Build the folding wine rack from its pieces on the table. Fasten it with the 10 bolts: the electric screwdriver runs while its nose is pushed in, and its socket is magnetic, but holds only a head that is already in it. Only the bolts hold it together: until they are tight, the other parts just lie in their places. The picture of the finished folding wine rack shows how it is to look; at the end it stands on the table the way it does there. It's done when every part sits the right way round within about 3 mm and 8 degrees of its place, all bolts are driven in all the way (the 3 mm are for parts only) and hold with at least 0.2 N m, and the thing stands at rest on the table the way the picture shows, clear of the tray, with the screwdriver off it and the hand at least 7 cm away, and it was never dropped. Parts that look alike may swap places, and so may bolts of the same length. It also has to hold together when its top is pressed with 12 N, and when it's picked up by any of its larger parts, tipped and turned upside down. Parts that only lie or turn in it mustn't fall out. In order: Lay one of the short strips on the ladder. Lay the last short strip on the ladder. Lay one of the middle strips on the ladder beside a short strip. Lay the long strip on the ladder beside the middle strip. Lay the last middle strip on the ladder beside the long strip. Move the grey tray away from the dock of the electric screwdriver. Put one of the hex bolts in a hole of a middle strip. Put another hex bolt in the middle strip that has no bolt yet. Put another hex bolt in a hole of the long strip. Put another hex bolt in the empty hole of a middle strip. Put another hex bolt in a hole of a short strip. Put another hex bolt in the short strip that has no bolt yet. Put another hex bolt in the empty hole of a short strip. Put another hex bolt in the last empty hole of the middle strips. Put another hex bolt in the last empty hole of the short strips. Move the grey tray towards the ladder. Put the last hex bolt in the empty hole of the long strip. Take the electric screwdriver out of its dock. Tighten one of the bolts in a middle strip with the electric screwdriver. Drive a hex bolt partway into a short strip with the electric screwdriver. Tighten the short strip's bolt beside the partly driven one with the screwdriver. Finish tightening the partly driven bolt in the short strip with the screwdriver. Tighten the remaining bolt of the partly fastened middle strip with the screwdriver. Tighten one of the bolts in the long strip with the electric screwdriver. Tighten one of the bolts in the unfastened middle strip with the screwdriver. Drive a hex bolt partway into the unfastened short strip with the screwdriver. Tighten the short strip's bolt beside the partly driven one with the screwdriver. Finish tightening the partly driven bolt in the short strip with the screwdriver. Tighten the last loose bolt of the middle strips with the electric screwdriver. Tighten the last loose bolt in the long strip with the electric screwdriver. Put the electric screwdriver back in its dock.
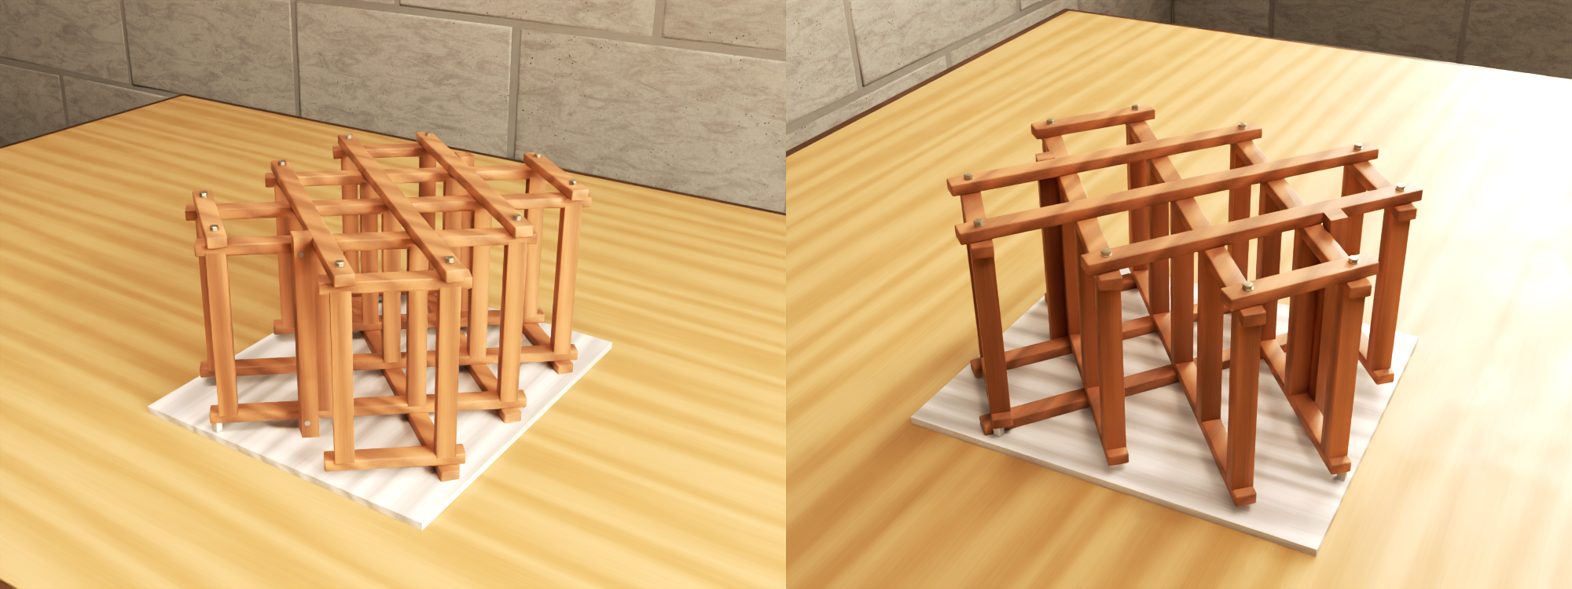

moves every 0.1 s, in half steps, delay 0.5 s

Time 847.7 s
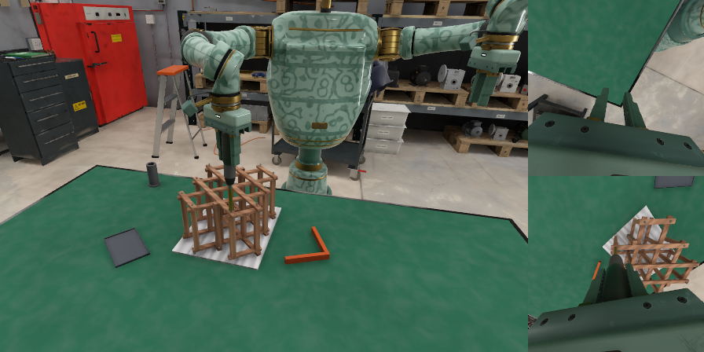C528 R480579415502600501428501569034e453521482 L638548445500600499504501600026e676510505

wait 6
R501494502
R501488502
R505480503
R522474509
R539470516
R554476522
R559488524
R549496521
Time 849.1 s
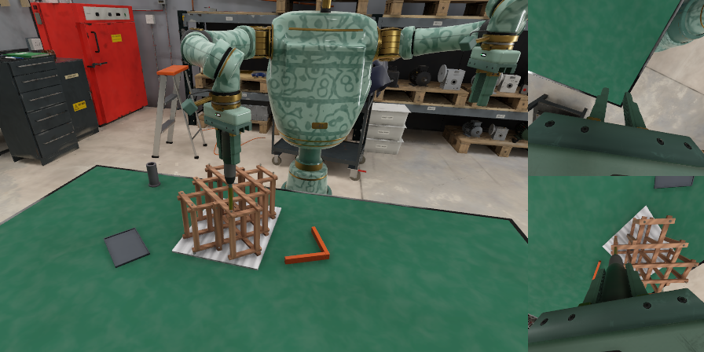C528 R480578415502600501428501569034e453521482 L638548445500600499504501600026e676510505

R535500518
R519504513
R508504506
hold
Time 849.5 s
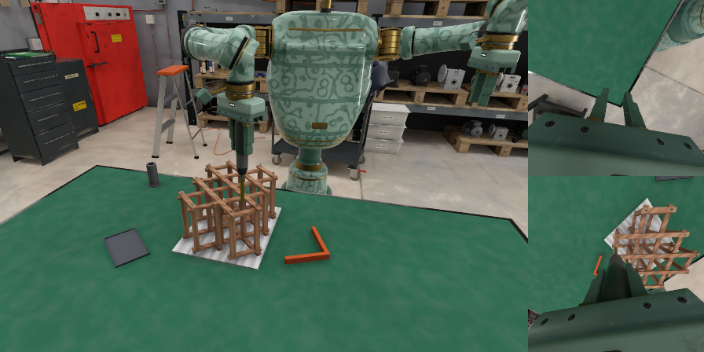C528 R489573418502600501428501569034e453518482 L639548446500600499504501600026e676510505

R501498502
hold
hold
hold
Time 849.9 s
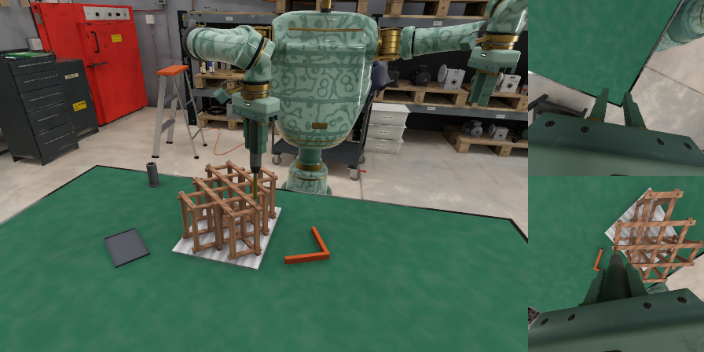C528 R495574421502600501428501569034e454519481 L638548445500600499504501600026e676510505

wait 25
R501500502
R503502503
R504504507
R507504508
R504506507e496514501
R503506503
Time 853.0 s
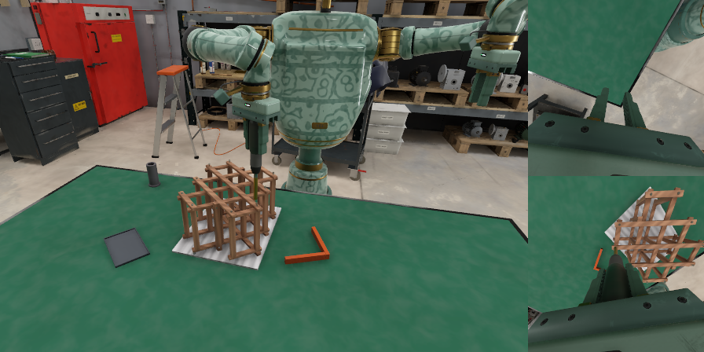C528 R496574421502600501428501569034e454519481 L639548445500600499504501600026e676510505

R501506502
R501504502
R499504504
R501502502
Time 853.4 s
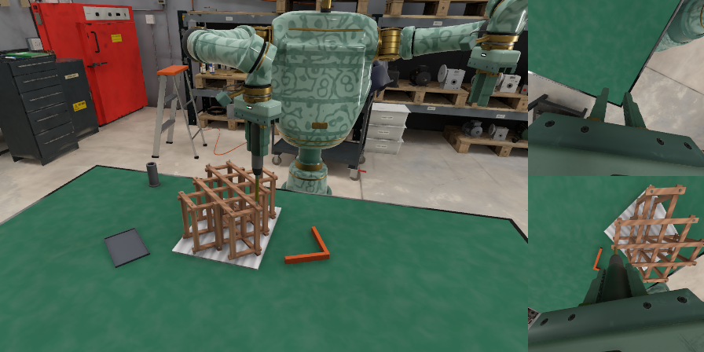C528 R497576422502600501428501569034e454521481 L639548446500600499504501600026e676510505

R500500500
R501502502
R501504502
hold
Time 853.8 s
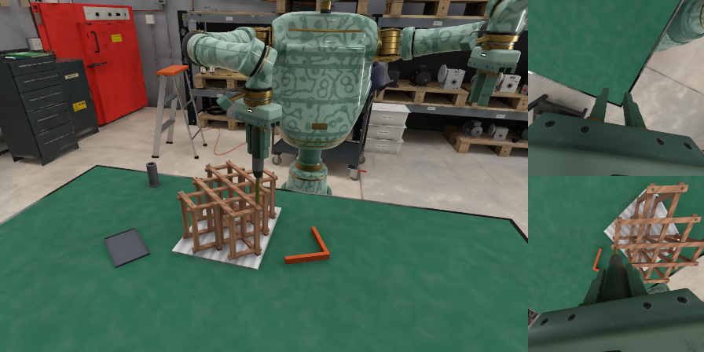C528 R497578423502600501428501569034e454522481 L639548445500600499504501600026e676510505

hold
hold
hold
hold
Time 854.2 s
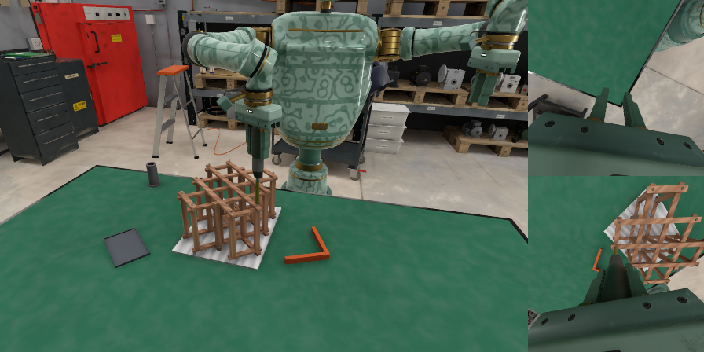C528 R497578423502600500428501569034e454522481 L639548446500600499504501600026e676510505

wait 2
R498502501
R498500501
R498496501
R501492502
R501490502500498500500
R501490502500494500500
R501494502500490500500
R501494502500484500500
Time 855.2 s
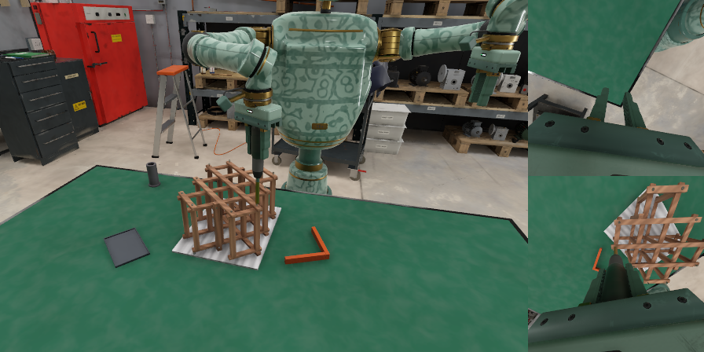C528 R497578423502600501428501569034e454522481 L639548446500600499504501600026e676510505

R500492500500478500500
R497490499500472500500
R497492499500472500500
R498494501500476500500
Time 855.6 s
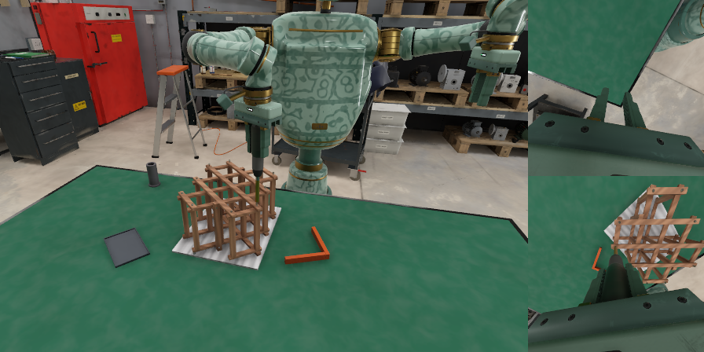C528 R497577423502600501426501567034e454521481 L639548446500600499504501600026e676510505

R497494499500480500500
R499494498500484500500
R499494498
R499496496500498500500
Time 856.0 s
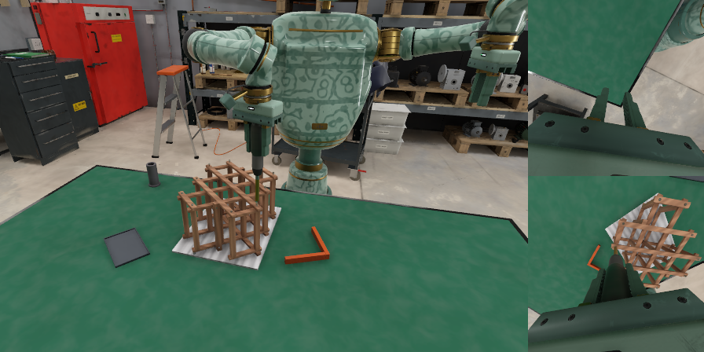C528 R496576422502600501415501553034e454520481 L639548445500600499504501600026e676510505

R497496497
hold
R500496500
hold
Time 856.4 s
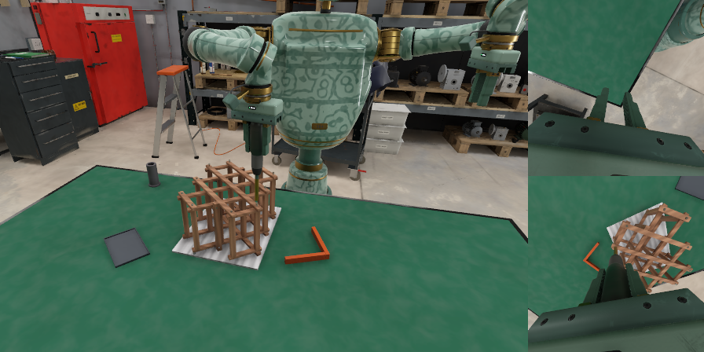C528 R496576422502600502409501541034e455519481 L638548445500600499504501600026e676510505

hold
hold
hold
hold
hold
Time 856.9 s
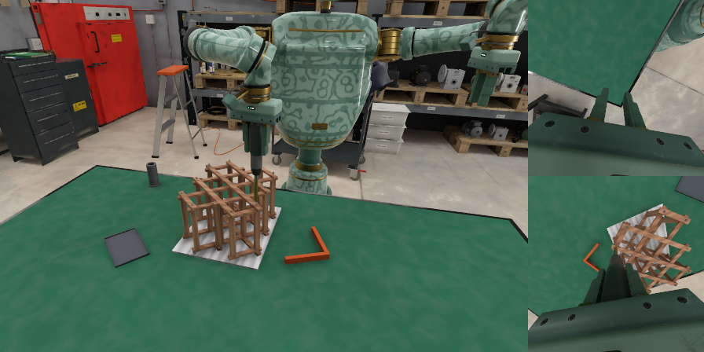C528 R496575421502600502409501541034e455519480 L638548445500600499504501600026e676510505

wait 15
R501498502
R502500506
R503502508
R502502506
R502504506
R501504504
R501504502
R501502502
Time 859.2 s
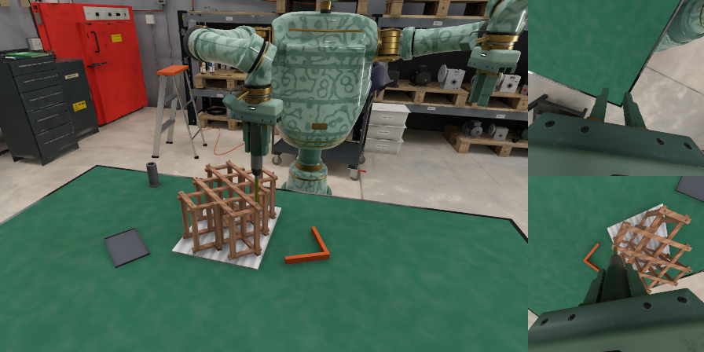C528 R496576421502600502409501541034e455519480 L639548445500600499504501600026e676510505

R501502502
R499502503
hold
R500500500
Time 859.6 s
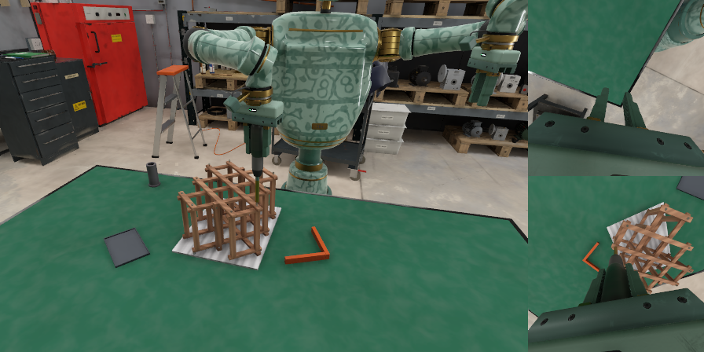C528 R496577422502600502409501541034e455520480 L639548445500600499504501600026e676510505

R500502500
R501502502
hold
R501502502
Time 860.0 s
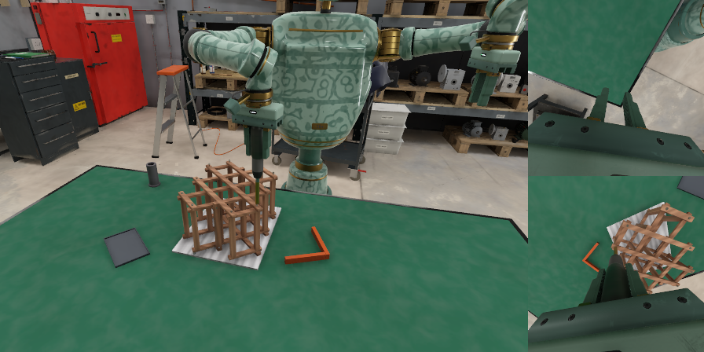C528 R496578422502600502409501541034e455520481 L639548446500600499504501600026e676510505

hold
hold
hold
hold
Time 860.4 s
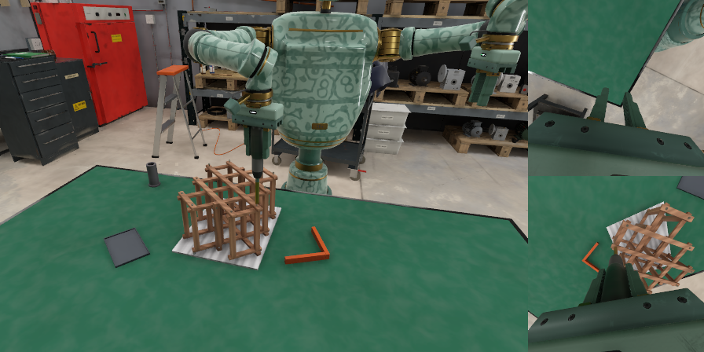C528 R497578422501600502409501541034e455520480 L639548446500600499504501600026e676510505

hold
R500498500
R500496500
R500492500
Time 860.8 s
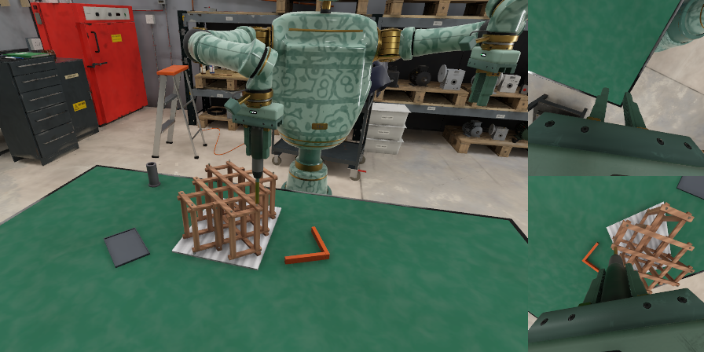C528 R497578422501600502409501541034e455520480 L639548446500600499504501600026e676510505

R500490500
R501492502500506500500
R501494502500514500500
R499494503500522500500
R498492501500528500500
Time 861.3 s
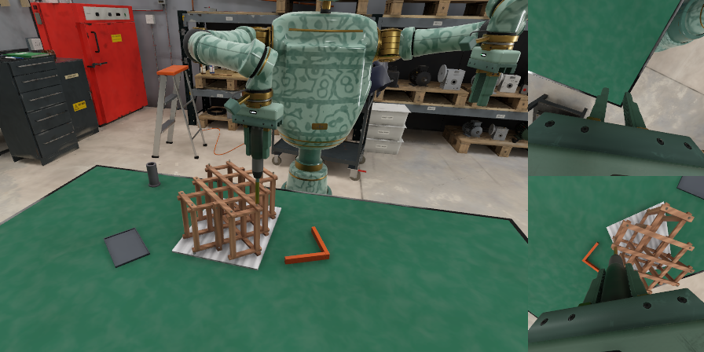C528 R497578422502600502409501541034e455520480 L639548445500600499504501600026e676510505

R498494501498530501500
R498494501498532501500
R500496500500532500500
R500494500499530498500
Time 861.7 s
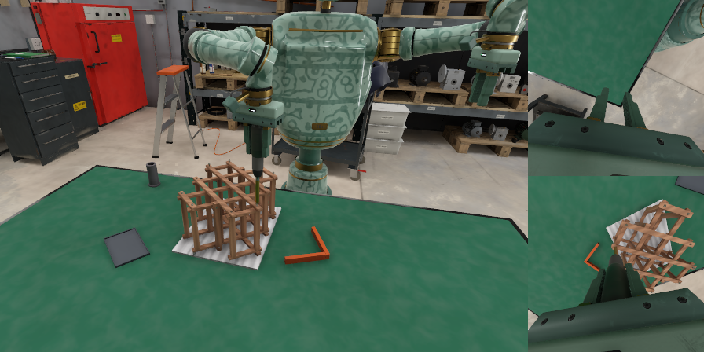C528 R497577422502600502412501547034e455520480 L639548445500600499504501600026e676510505

R500494500499528498500
R498494501500524500500
R498494501500518500500
R498494501500512500500
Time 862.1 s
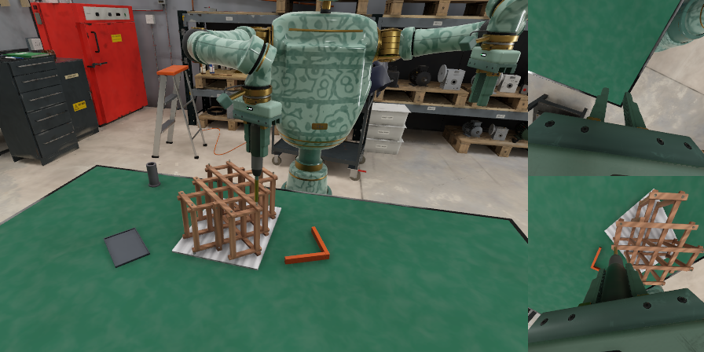C528 R496576422502600501427501568034e454520481 L638548446500600499504501600026e676510505

R496496499
R495496497
hold
hold
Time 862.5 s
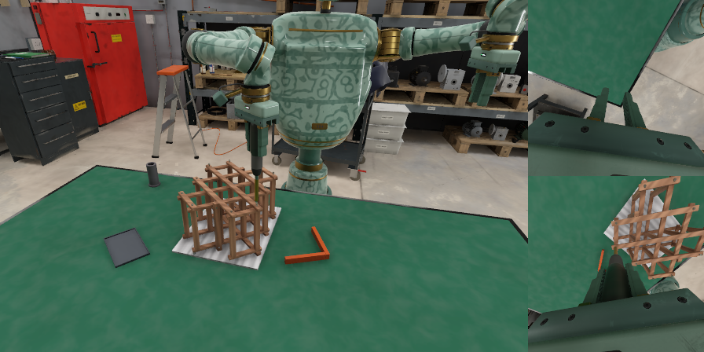C528 R496576422503600500440501580034e454521481 L638548445500600499504501600026e676510505

hold
hold
hold
hold
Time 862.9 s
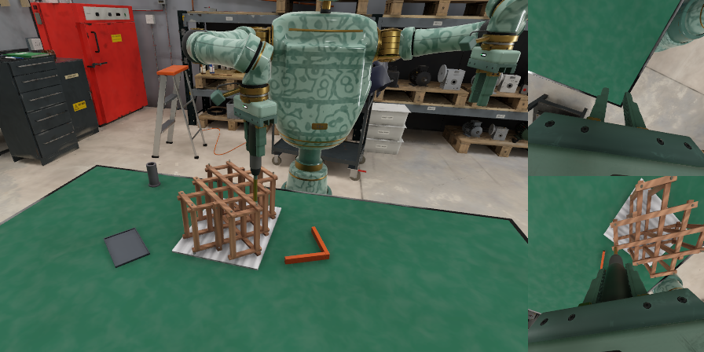C528 R495575421503600501442501582034e454521481 L638548445500600499504501600026e676510505

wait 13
R499496503500502500500
R499498503500506500500
R499498503500510500500
R501496502500516500500
R500496500500520500500
R499496503500518500500
R499496503500514500500
R499498503500510500500
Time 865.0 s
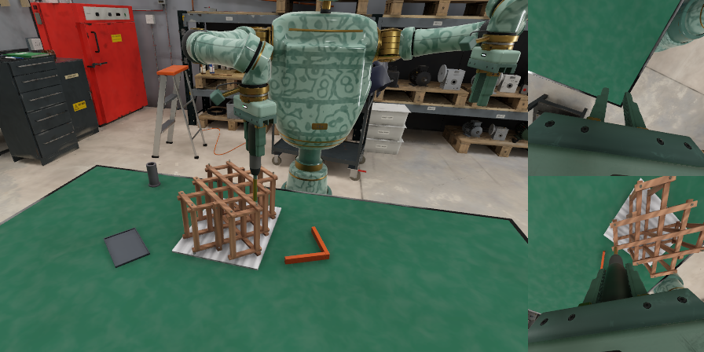C528 R495576421503600501444501583034e454521481 L639548445500600499504501600026e676510505

hold
hold
hold
hold
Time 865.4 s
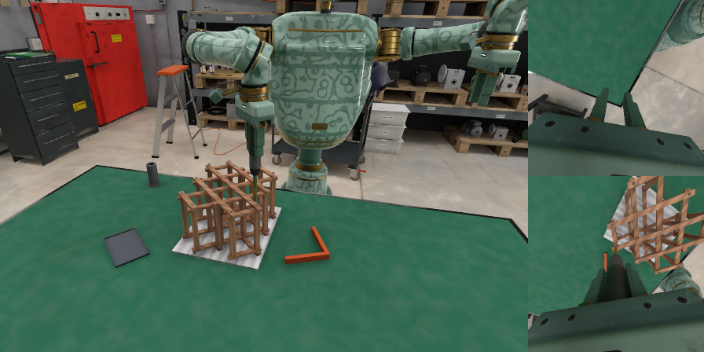C528 R495575421503600500455501589034e453521481 L639548445500600499504501600026e676510505

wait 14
R503498501
R505500503
R506502504
R506504504
R505504503
R505502503
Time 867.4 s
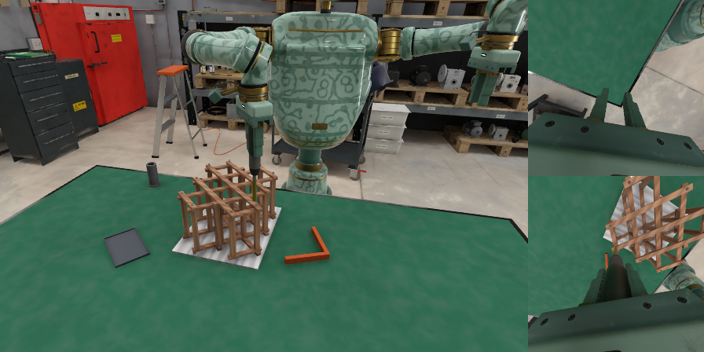C528 R495576421503600500459501591034e453521481 L638548445500600499504501600026e676510505

R501502502
R501502502
R499502503
R501502502
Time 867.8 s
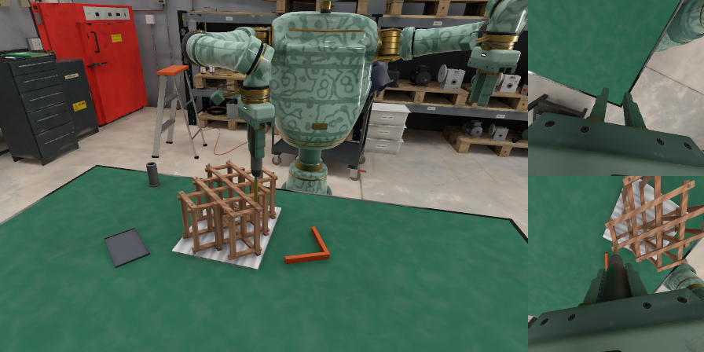C528 R496577422503600500459501591034e454522481 L638548445500600499504501600026e676510505

hold
R501502502
hold
R501504502
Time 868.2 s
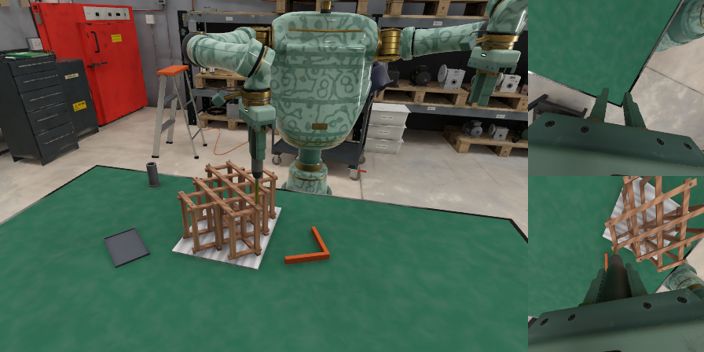C528 R496578422503600500459501591034e454523481 L638548445500600499504501600026e676510505

hold
hold
hold
hold
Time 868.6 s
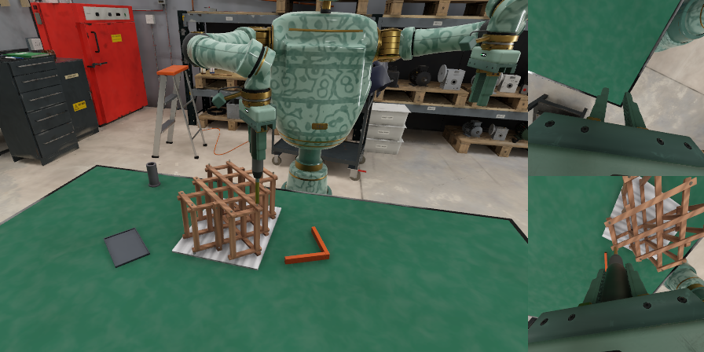C528 R496578422503600501459501591034e454523481 L639548446500600499504501600026e676510505

hold
hold
R500500500
R500498500
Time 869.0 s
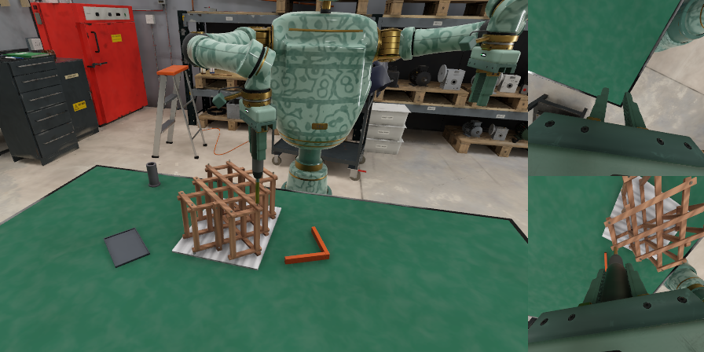C528 R497578422503600501459501591034e454523481 L639548446500600499504501600026e676510505

R498494501
R498492501
R500490500498498501500
R501492502498494501500
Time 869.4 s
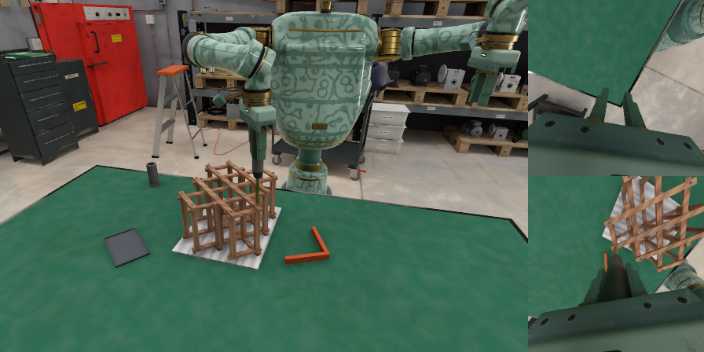C528 R497578422503600501459501591034e454523481 L639548446500600499504501600026e676510505

R501492502500486500500
R498492501500478500500
R500494500500472500500
R501494502500468500500
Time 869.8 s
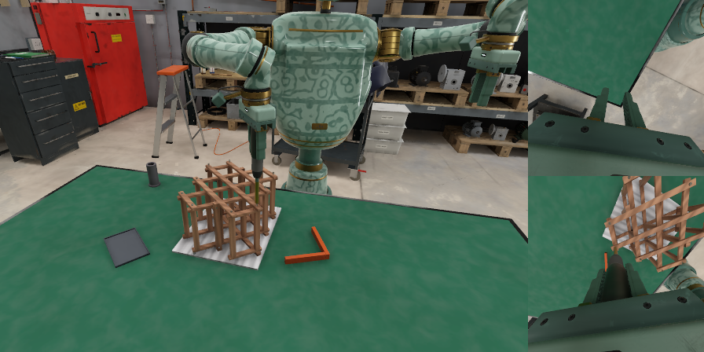C528 R496577422502600500458501591034e453522481 L638548445500600499504501600026e676510505

R501494502500468500500
R500492500500468500500
R498492501500470500500e502502499
R498494501500474500500
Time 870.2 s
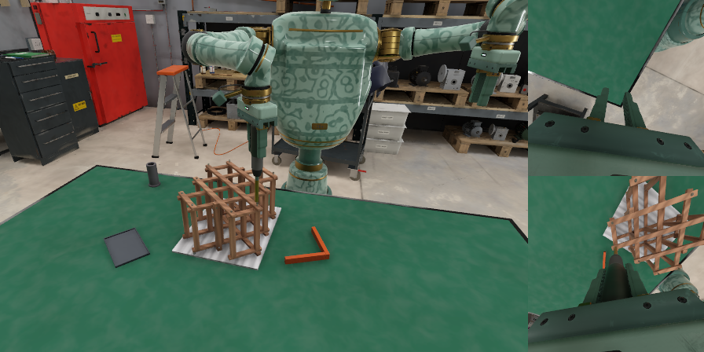C528 R496577422502600500448501585034e454521481 L638548445500600499504501600026e676510505

R497496499500480500500
R497498499500484500500
R497496497500490500500
R494494496
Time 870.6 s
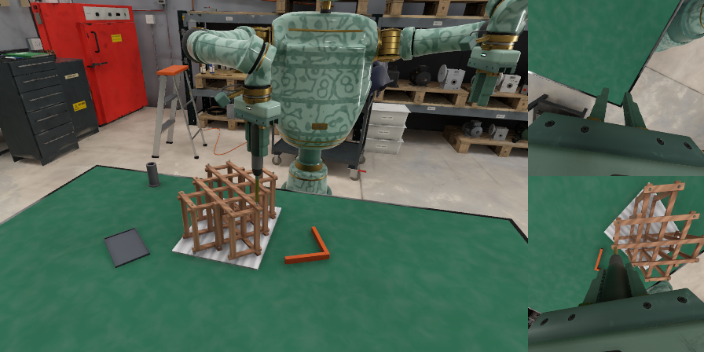C528 R496576422502600501429501570034e454520481 L639548445500600499504501600026e676510505

R494494496
R497496499
hold
hold
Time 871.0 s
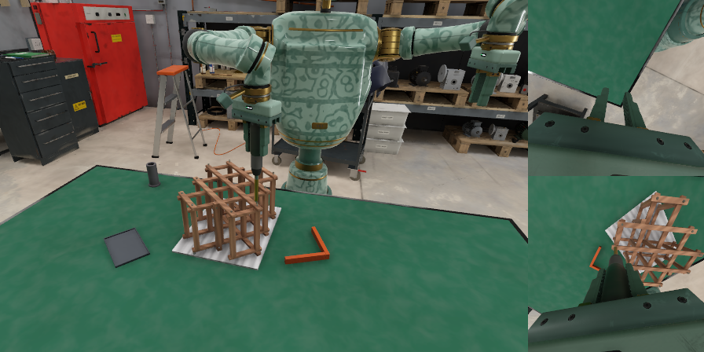C528 R496576422502600501419501559034e454520481 L639549445500600499504501600026e676510505

hold
hold
hold
hold
hold
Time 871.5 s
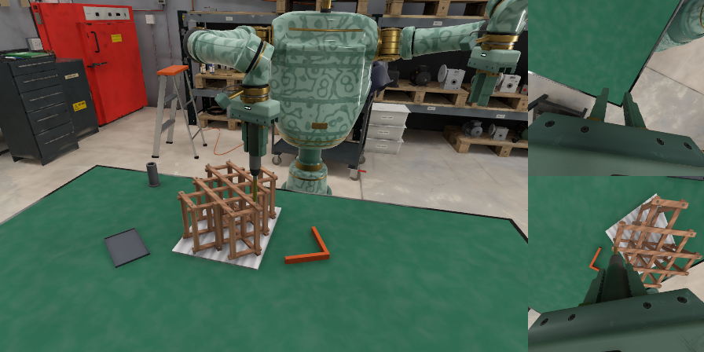C528 R495575421502600501419501559034e455520481 L639548445500600499504501600026e676510505

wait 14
R501498504
R504498505
R504500507
R506502511
R505504509
R504506507
R501504504
R501504502
R501502502
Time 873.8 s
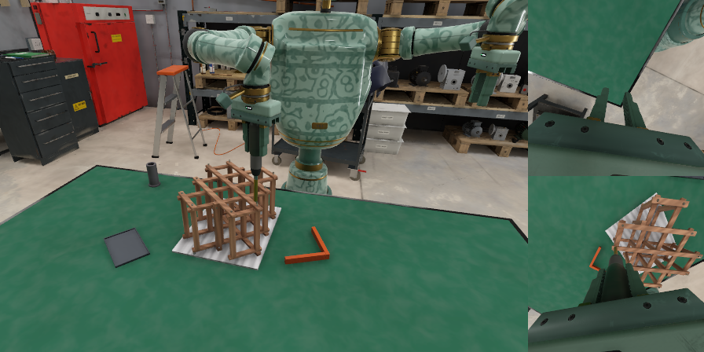C528 R496576421502600501419501559034e455520481 L639548445500600499504501600026e676510505

R501502502
R501500502
R501500502
R500500500
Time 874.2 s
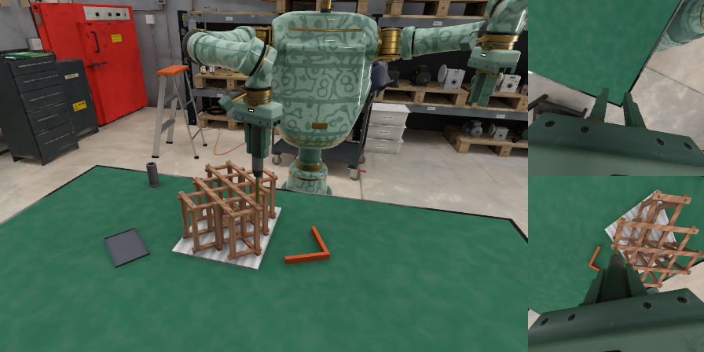C528 R496577422502600501419501559034e454521481 L639548445500600499504501600026e676510505

R500500500
hold
hold
hold
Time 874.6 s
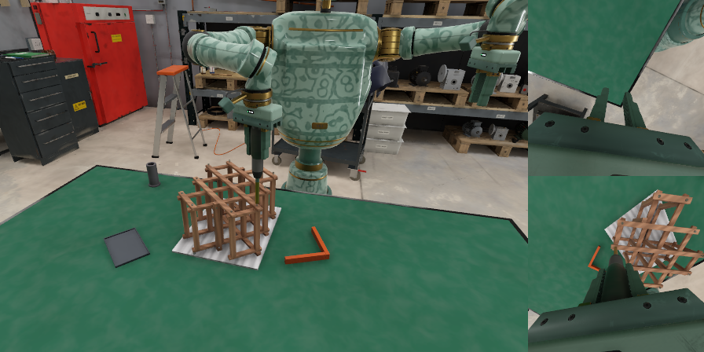C528 R497578423502600501419501559034e454522481 L639548446500600499504501600026e676510505

hold
hold
hold
hold
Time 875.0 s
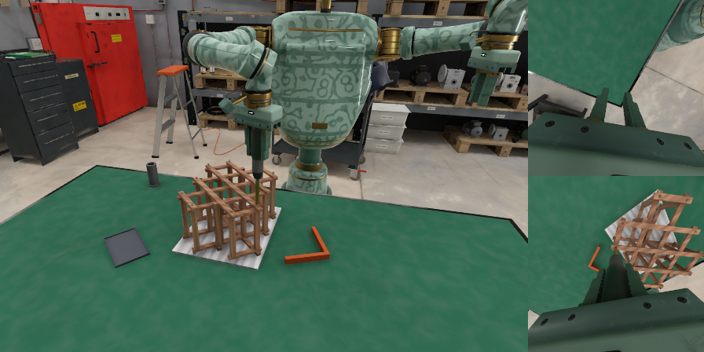C528 R497579422502600501419501559034e454522481 L639548446500600499504501600026e676510505

R500498500
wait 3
R501500502
R499500503
hold
R498500501
R499500498
hold
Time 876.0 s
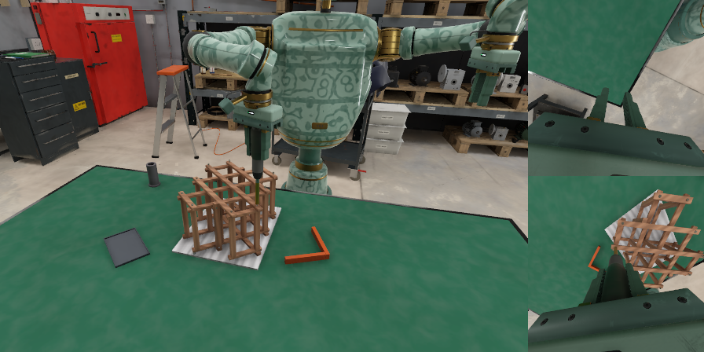C528 R497579422502600502419501559034e454522481 L639548446500600499504501600026e676510505

R500502500
R501502502
R501504502
R498508501
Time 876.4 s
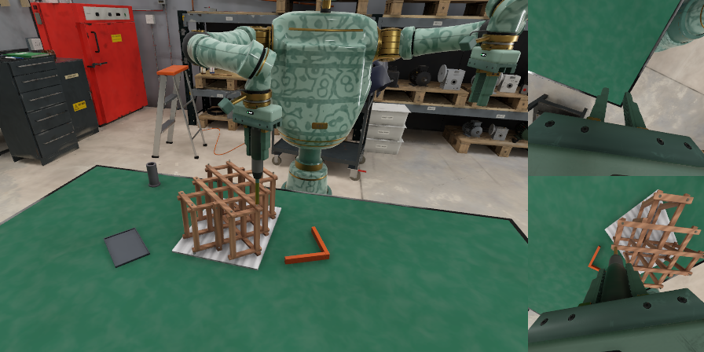C528 R496579422502600502419501559034e454522481 L639548446500600499504501600026e676510505

R500510500
R500510500
R500510500
R501510502
